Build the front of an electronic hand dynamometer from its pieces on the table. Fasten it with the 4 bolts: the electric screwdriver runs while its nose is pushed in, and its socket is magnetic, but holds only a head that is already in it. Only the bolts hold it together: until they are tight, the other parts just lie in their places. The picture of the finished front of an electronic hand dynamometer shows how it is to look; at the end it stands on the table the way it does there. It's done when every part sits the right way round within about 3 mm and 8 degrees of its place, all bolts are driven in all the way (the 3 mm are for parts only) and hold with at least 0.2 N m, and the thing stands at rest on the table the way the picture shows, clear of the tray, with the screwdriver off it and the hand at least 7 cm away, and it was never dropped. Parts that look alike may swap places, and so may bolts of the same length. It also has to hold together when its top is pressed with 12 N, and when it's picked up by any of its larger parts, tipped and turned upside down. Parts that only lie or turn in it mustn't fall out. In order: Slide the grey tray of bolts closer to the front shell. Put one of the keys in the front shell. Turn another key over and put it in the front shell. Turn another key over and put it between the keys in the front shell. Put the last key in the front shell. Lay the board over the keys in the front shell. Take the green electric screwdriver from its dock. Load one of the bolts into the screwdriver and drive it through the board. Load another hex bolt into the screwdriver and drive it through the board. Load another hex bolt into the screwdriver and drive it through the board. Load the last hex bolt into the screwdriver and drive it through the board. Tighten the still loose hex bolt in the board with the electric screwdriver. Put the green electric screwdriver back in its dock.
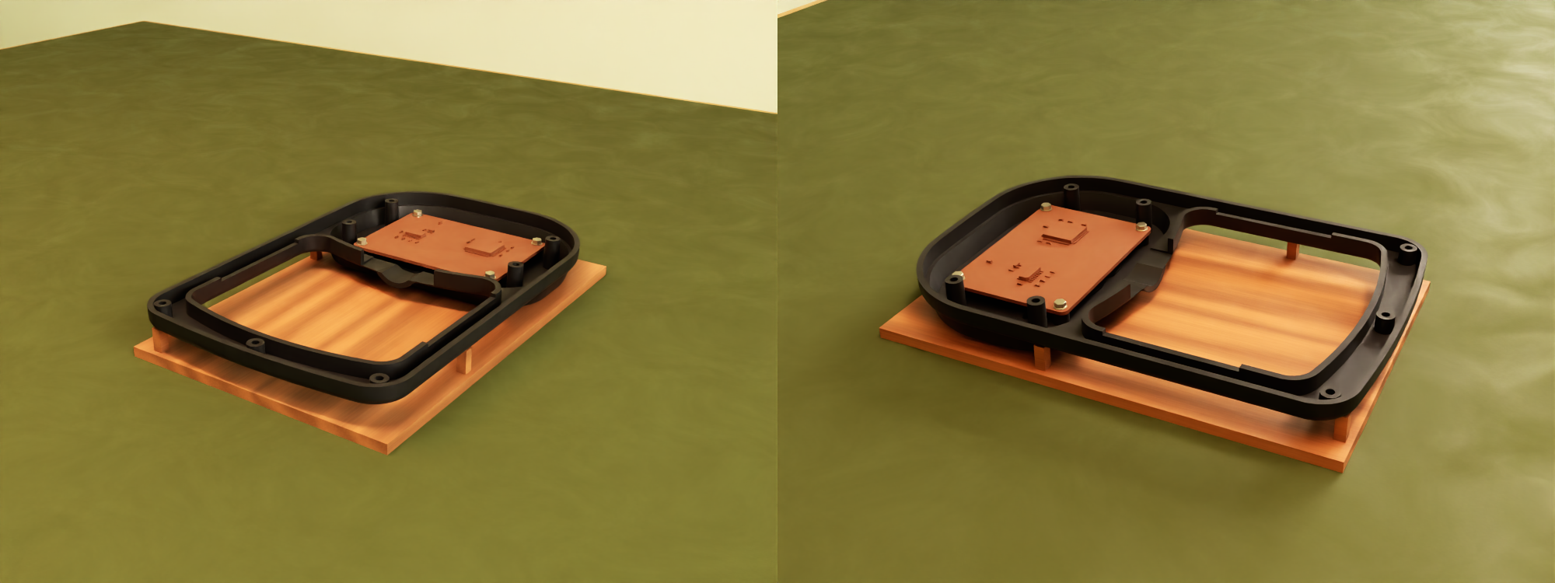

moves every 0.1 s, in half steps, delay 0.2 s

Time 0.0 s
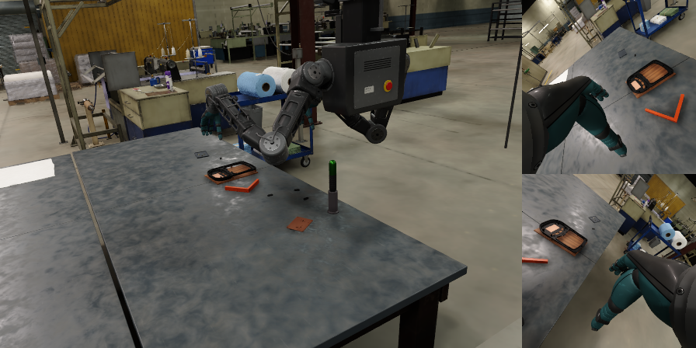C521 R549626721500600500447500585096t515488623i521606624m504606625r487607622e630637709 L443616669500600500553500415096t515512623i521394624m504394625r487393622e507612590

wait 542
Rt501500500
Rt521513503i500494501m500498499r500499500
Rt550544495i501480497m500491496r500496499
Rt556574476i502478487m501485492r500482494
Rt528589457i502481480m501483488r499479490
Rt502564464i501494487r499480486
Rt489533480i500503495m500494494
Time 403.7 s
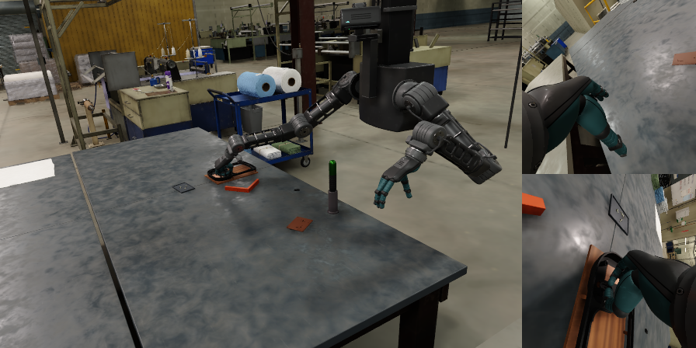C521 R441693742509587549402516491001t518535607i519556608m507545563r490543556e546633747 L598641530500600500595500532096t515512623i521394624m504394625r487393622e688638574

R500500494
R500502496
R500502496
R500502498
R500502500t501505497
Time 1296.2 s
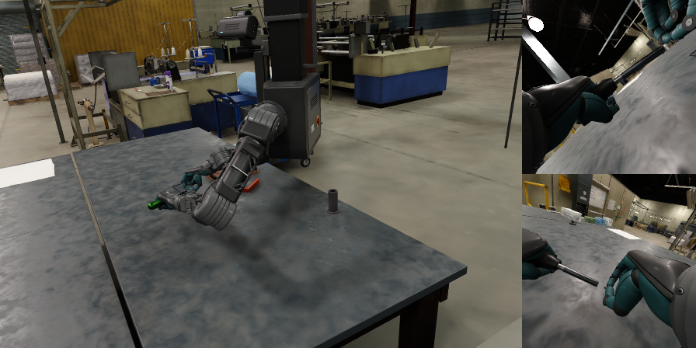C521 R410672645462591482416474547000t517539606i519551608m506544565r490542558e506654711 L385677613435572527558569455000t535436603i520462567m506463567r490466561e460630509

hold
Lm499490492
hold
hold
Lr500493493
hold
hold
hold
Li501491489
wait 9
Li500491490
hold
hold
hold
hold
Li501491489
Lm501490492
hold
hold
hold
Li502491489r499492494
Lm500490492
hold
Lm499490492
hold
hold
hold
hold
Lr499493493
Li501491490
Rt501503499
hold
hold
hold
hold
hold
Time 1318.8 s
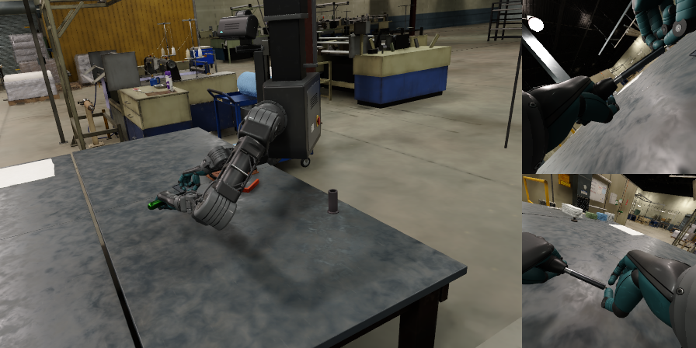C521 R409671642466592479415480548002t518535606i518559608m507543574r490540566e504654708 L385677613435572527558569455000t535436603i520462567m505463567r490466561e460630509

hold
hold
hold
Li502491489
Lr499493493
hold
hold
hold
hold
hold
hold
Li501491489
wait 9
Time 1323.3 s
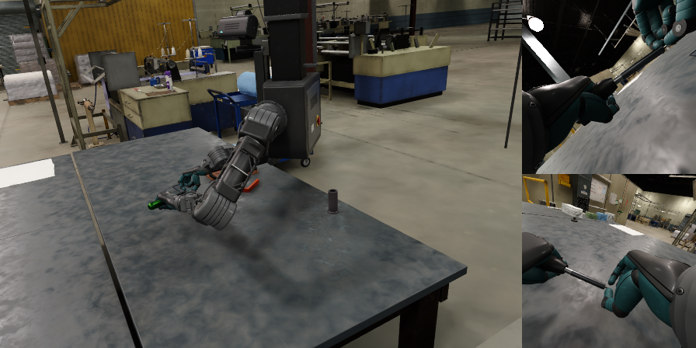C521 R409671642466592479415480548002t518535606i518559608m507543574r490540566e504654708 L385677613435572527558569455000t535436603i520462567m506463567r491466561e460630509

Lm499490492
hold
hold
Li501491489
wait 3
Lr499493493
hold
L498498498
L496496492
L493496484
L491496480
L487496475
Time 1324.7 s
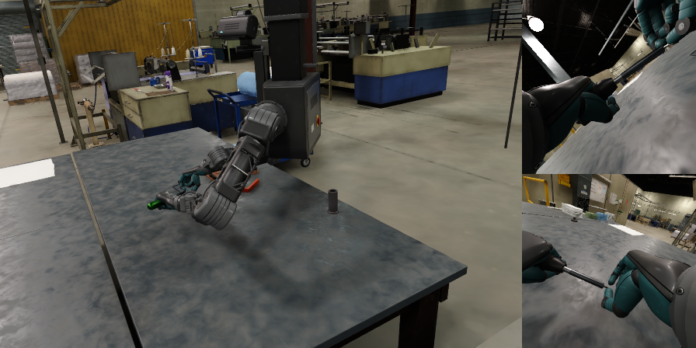C521 R409671642466592479415480548002t518535606i518559608m507543574r490540566e504654708 L384677612435572527558569455000t535436603i520462567m505463567r491466561e461629508

L483492471
L482492467
L485494469
L491496478i500491489r499492494
L494498490
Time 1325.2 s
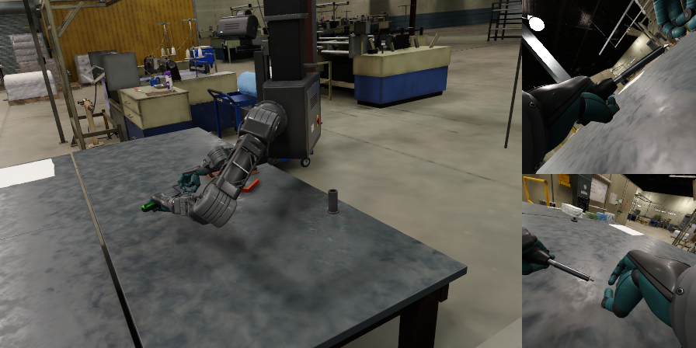C521 R409671641466592479415480548002t518535606i518559608m507543574r490540566e504654708 L381676605435572527557569455000t535436603i520462567m505463567r491466561e461625505

L498498498
hold
Li501491489
hold
hold
Lr499493493
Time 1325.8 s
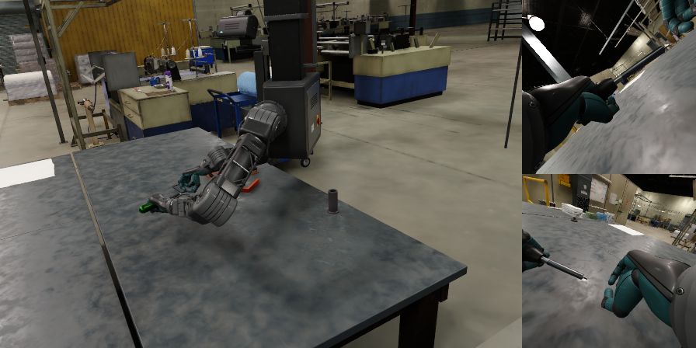C521 R409671642466592479415480548002t518535606i518559608m507543574r490540566e504654708 L380675603435572527558569455000t535436603i520462567m505463567r490466561e462624503

hold
Li502491489 B500500498
B500500490
B500500477
Lr500493493 B500500462
Lm501491492 B500500448
B500500437
R500500502 B500500429
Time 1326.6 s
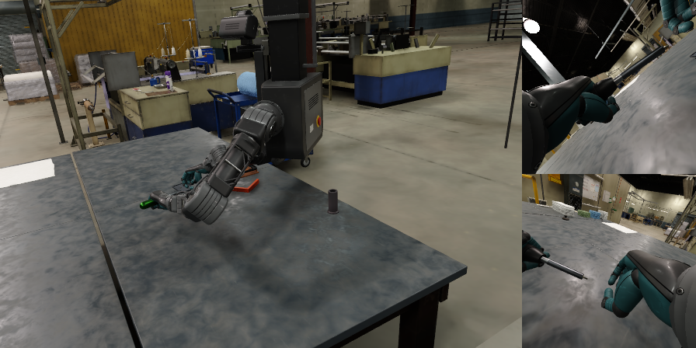C521 R411671651464592481419480555002t518535606i518559608m507543574r490540566e509654709 L379675615438572532554569451000t535436603i520462567m505463567r490466561e455624507

B500500425
B500500424
Lm499490492 B500500427
B500500432
B500500441
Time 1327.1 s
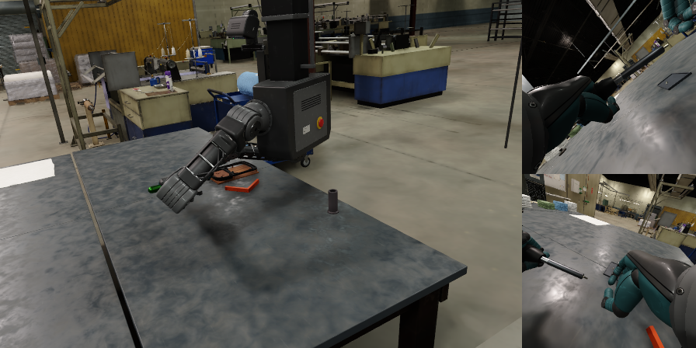C521 R423671680461592491436480574002t518535606i518559608m507543574r490540566e533654711 L383675654448572547539569439000t535436603i520462567m506463567r491466561e429624529

Li501491489 B500500452
B500500465
B500500480
hold
hold
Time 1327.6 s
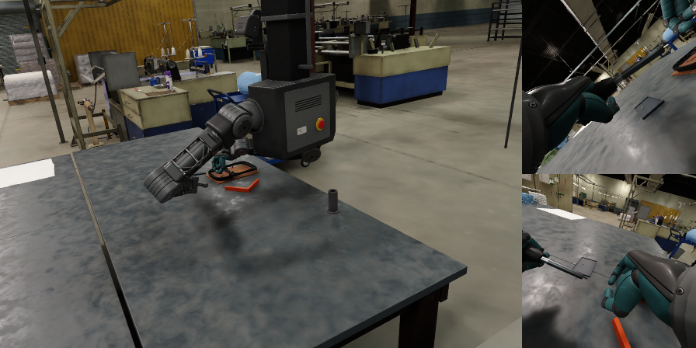C521 R435671698460592498450480584002t518535606i518559608m507543574r490540566e551654708 L391675679457572555528568433000t535436603i520462567m505463567r491466561e412624550

hold
Li500491490
hold
hold
hold
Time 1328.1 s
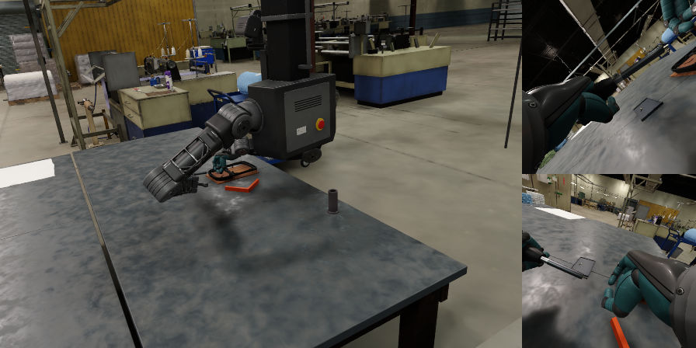C521 R436672698460592499451480585002t518535606i518559608m507543574r490540566e552654707 L391675679458572556527569432000t535436603i520462567m505463567r491466561e412624551

Lr499492494
hold
Li501491489
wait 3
Li502491489
hold
hold
Lm501490492
hold
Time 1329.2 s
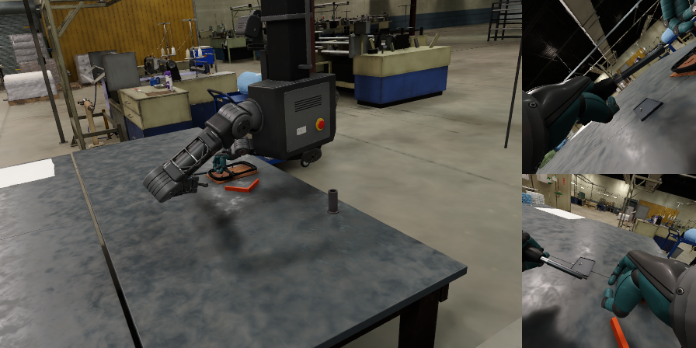C521 R436671698460592499451480585002t518535606i518559608m507543574r490540566e552654707 L391675679458572556527569432000t535436603i520462567m506463567r490466561e412624551

hold
Lr499493493
hold
Lm499490492
hold
hold
hold
Li501491489
hold
Lr500493493
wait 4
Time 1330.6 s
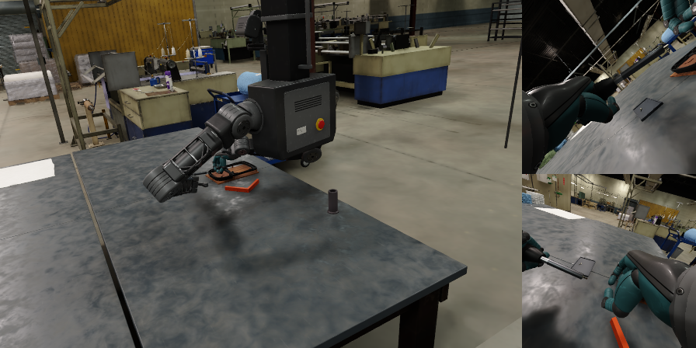C521 R436671698460592499451480585002t518535606i518559608m507543574r490540566e552654707 L391675679458572556527569432000t535436603i520462567m505463567r491466561e412624551

hold
R500500504500498500500 L502498504498500502500
R501500516500494498500 L505494516496500508500
R502500532500488496500 L512488535491502514500
R506502552502482494500 L519482555487502521500i500491490
R507506562502476494500 L525478569485502527500
R507508570502474494500 L528476575483502529500
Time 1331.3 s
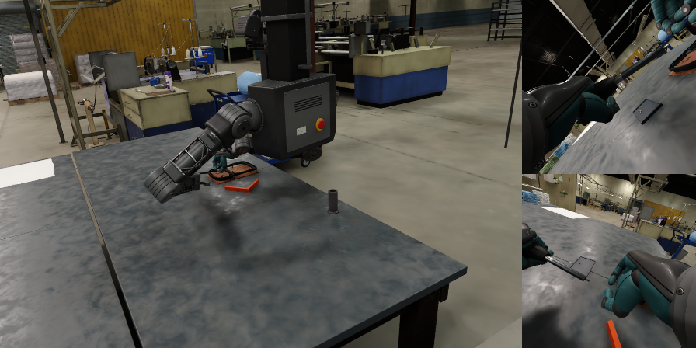C521 R436672702462592496445480581002t518535606i518559608m507543574r490540566e553653710 L393674684453571553522568429000t535436603i520462567m505463567r491466561e411626554

R507508572500472492500 L530474578481502531500
R505504574500472492500e525456557 L528472577481502531500e494520584
R507504574502474494500 L528474579481502531500i501491489
R507504574502474494500 L528476577481504531500
R507506572500472492500 L528478575483504531500m501490492
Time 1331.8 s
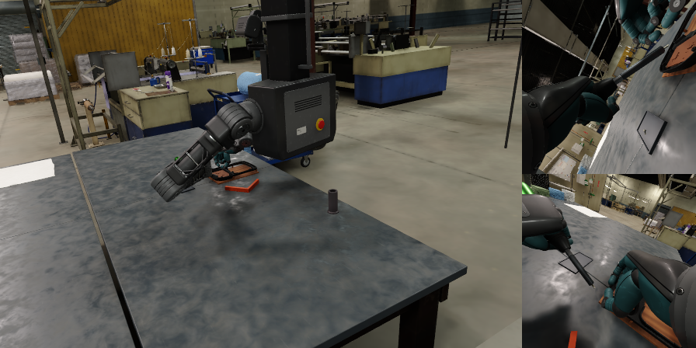C521 R438674720470595490426483565002t518535606i518559608m507543574r490540566e560644723 L399668703435562543503559419000t535436603i519462567m505463567r491466561e411633573

R505506570500472492500 L526476575483504531500e506502588
R507504570502474494500 L524474577483502531500
R507504570502474494500 L524474577481502531500
R507506570500472492500 L528478577481502531500i502491490r499492494
R507504572500472492500 L528476577483504531500
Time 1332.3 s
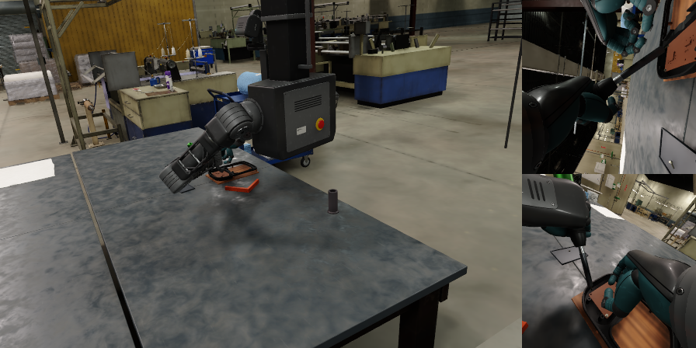C521 R440675738479597485412487545002t518535606i518559608m507543574r490540566e563633734 L405661723419547536485543411000t535436603i520462567m506463567r491466561e412635596

R505504574502472492500 L526476577483504531500m499490492e520482585
R505504572502474494500 L524478575483502531500
R503504570502474494500 L524478575483502531500
R503504570502472492500 L526478575481504529500
R501506568502472492500 L527480573481504529500
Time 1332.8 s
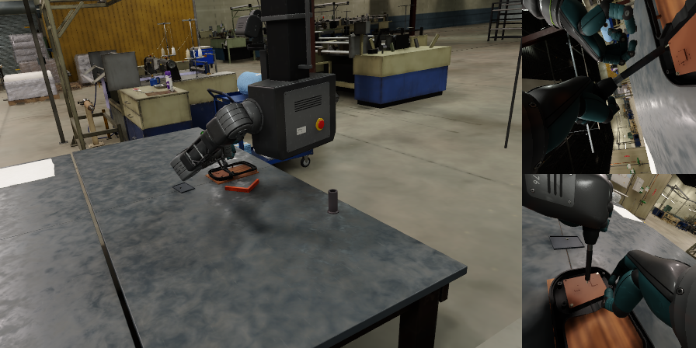C521 R442677757489598482403493522002t518535606i518559608m507543574r490540566e559624739 L412655743409526531474522406000t535436603i520462567m505463567r491466561e418633618

R501506564502474494500 L521484565483502527500i501491489
R503506556502478494500 L517492555485502525500e533474558
R504504540502484496500 L516502543489502518500
R503504524502490496500 L511514531494502510500
L505528514
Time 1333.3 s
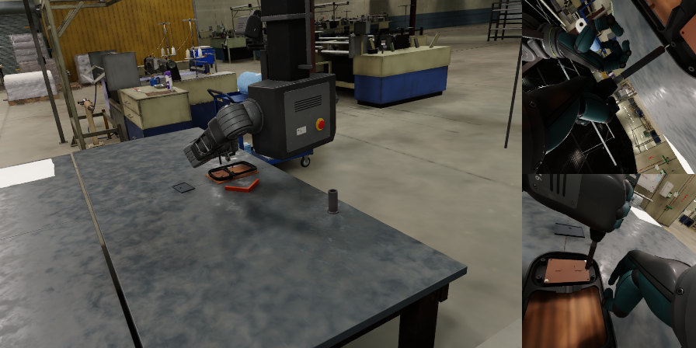C521 R443678772498598482400499501002t518535606i518559608m507543574r490540566e545620739 L417650759405508530470501405000t535436603i520462567m505463567r491466561e428627637

L502532502
R500500500 L500522498
L500506500
Lr499493493
hold
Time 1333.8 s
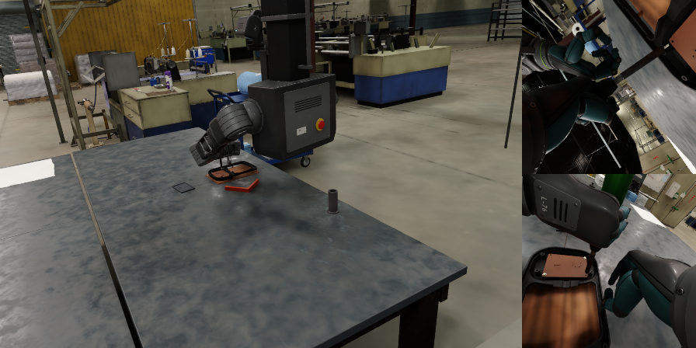C521 R444678775501599483400500497002t518535606i518559608m507543574r490540566e541619739 L419656763405504531469497405000t535436603i520462567m505463567r491466561e434627641

hold
Li500491490
hold
hold
L500500500500500498500
hold
Li501491489
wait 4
Li502491490
hold
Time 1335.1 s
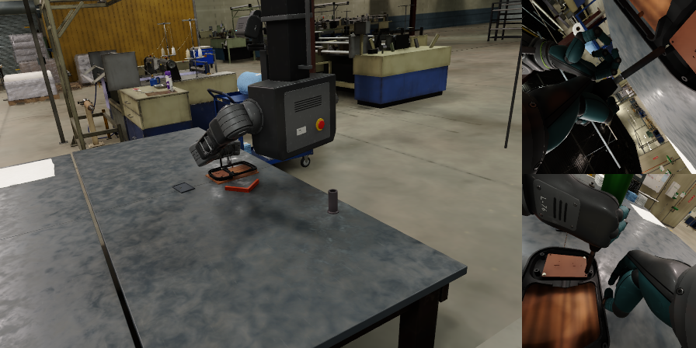C521 R444678776501599483400500497002t518535606i518559608m507543574r490540566e541619739 L419656763405505531469497405000t535436603i520462567m505463567r490466561e433627641

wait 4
Lr500492494
hold
Lm500490493
hold
Li501491489
hold
hold
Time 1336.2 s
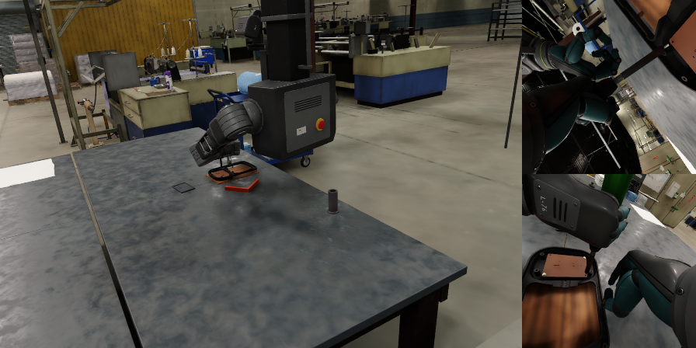C521 R444678775501599483400500497002t518535606i518559608m507543574r490540566e541619739 L419656763405505531469497405000t535436603i520462567m505463567r491466561e433627641

Lm500491492
Lr499493493
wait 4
Li500491490
hold
hold
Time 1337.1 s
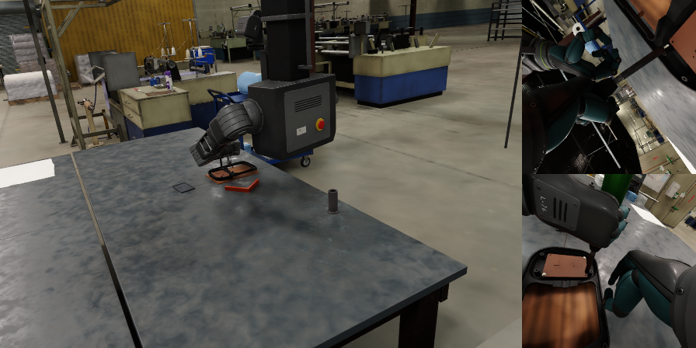C521 R444678775501599483400500497002t518535606i518559608m507543574r490540566e541619739 L419656763405505531469497405000t535436603i520462567m506463567r491466561e433627641

hold
hold
hold
Li501491489
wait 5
Li502491490
hold
hold
hold
hold
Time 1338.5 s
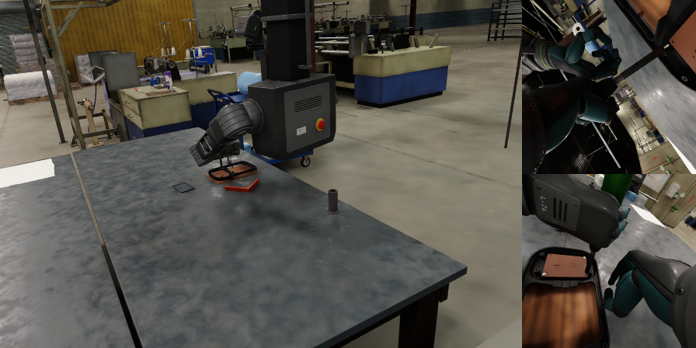C521 R444678775501599483400500497002t518535606i518559608m507543574r490540566e541619739 L419656763405505531469497405000t535436603i520462567m506463567r491466561e433627641

hold
hold
hold
Li501491489
Lr499492494
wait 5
Li500491490
hold
hold
hold
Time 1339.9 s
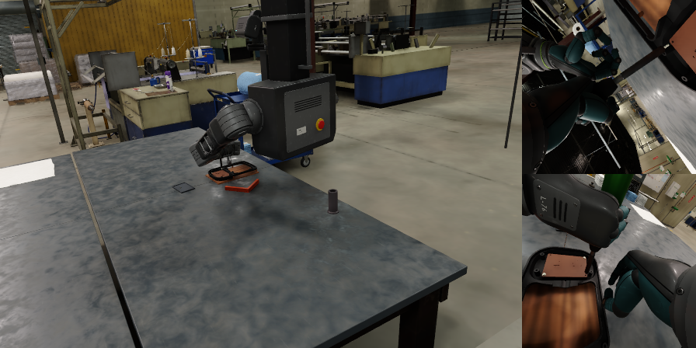C521 R444678775501599483400500497002t518535606i518559608m507543574r490540566e541619739 L419656763405505531469497405000t535436603i520462567m506463567r490466561e433627641

hold
hold
Li501491489
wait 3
Li502491490
Lm499490493
hold
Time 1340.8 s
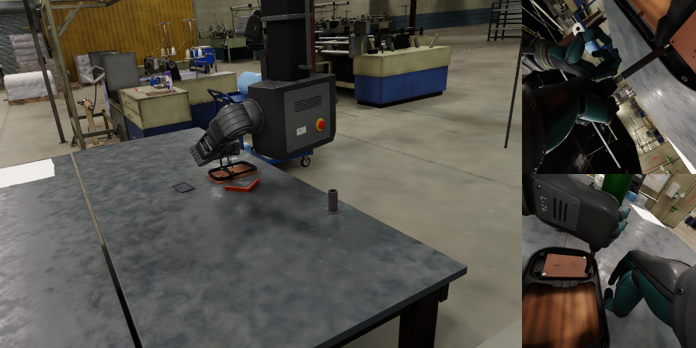C521 R444678775501599483400500497002t518535606i518559608m507543574r490540566e541619739 L419656763405505531469497405000t535436603i520462567m506463567r490466561e433627641

Lr500493493
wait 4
Li501491489m500491492r499493493
hold
hold
hold
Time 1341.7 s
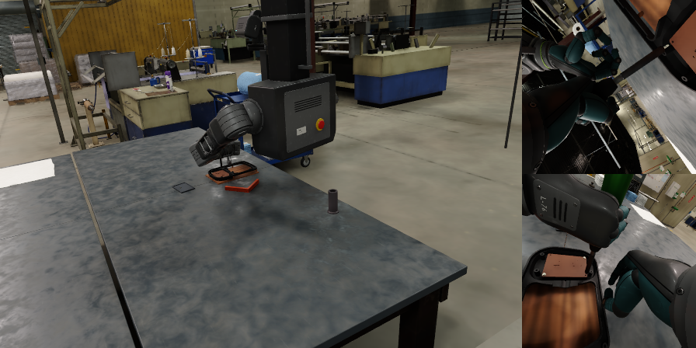C521 R444678775501599483400500497002t518535606i518559608m507543574r490540566e541619739 L419656763405505531469497405000t535436603i520462567m505463567r491466561e433627641

hold
Lm500490492
hold
hold
hold
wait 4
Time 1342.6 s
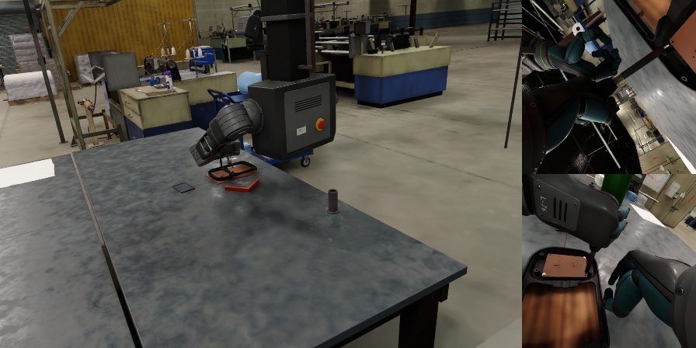C521 R444678775501599483400500497002t518535606i518559608m507543574r490540566e541619739 L419656763405505531469497405000t535436603i520462567m505463567r491466561e433627641

Li500491490
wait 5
Li501491489
hold
hold
hold
Li502491490r499492494
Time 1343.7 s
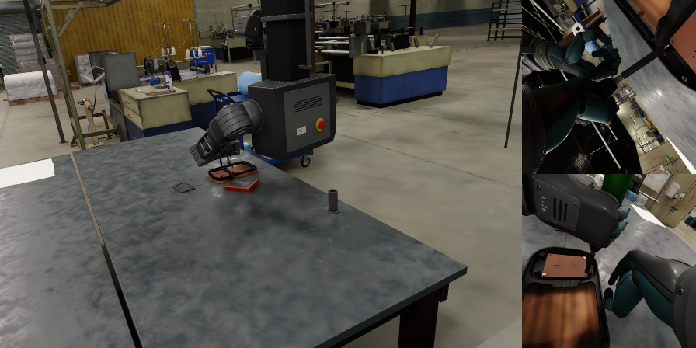C521 R444678775501599483400500497002t518535606i518559608m507543574r490540566e541619739 L419656763405505531469497405000t535436603i520462567m505463567r490466561e433627641

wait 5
Lm501490493
hold
hold
Li501491489
hold
Lm499491492
hold
hold
hold
Li500491489r500493493
hold
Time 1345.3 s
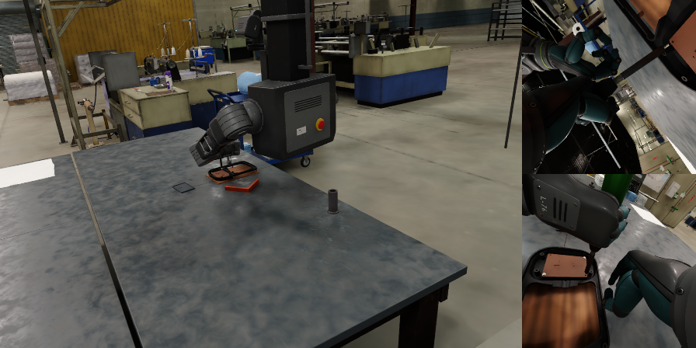C521 R444678775501599483400500497002t518535606i518559608m507543574r490540566e541619739 L419656763405505531469497405000t535436603i520462567m505463567r490466561e433627641

hold
hold
hold
hold
Li501491490
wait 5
Li502491489
hold
hold
Lr499492494
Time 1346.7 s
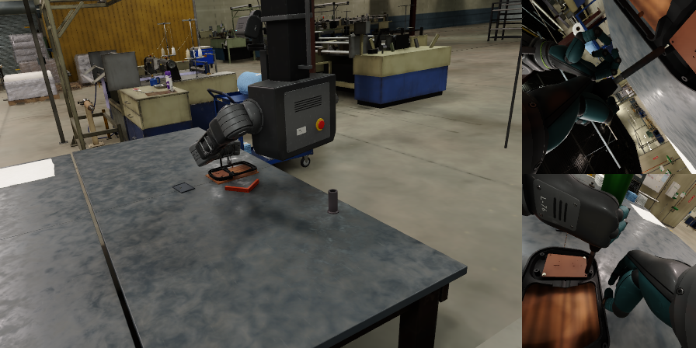C521 R444678775501599483400500497002t518535606i518559608m507543574r490540566e541619739 L419656763405505531469497405000t535436603i520462567m505463567r491466561e433627641

hold
L500502502
hold
L500504502
Li501491490
L500504500
L500502502
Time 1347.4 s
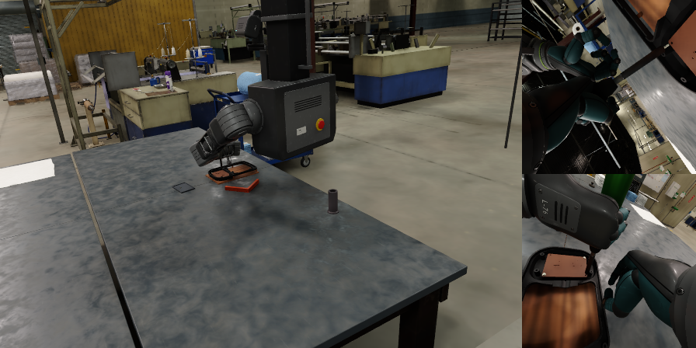C521 R444678776501599483400500497002t518535606i518559608m507543574r490540566e541619739 L419657763405505531469497405000t535436603i520462567m505463567r491466561e434627641

L500502502
hold
L498500500r499493493
hold
L500500498
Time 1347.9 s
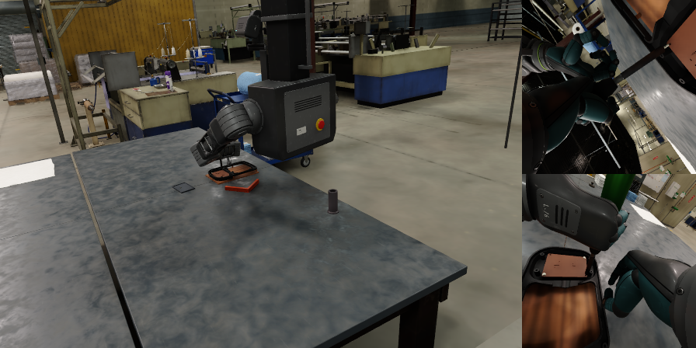C521 R444678776501599483400500497002t518535606i518559608m507543574r490540566e541619739 L419657763405505531469497405000t535436603i520462567m505463567r491466561e434627641

Li500491489
hold
hold
L500500502
hold
L502500502i501491490
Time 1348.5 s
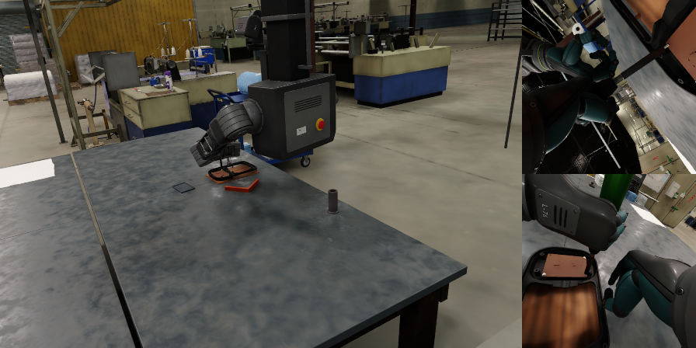C521 R444678776501599483400500497002t518535606i518559608m507543574r490540566e541619739 L419658763405505531469497405000t535436603i520462567m505463567r490466561e434627641

L500500502m500490493
hold
L498498500
hold
hold
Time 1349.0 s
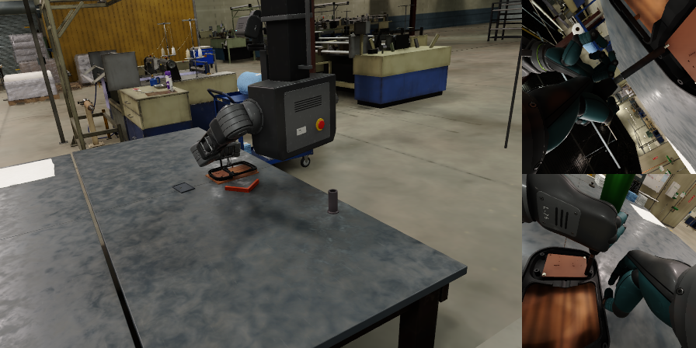C521 R444678775501599483400500497002t518535606i518559608m507543574r490540566e541619739 L419658763405505531469497405000t535436603i520462567m505463567r490466561e435627641

hold
L500500498i502491490
L502500498
L502500500
hold
L500500504
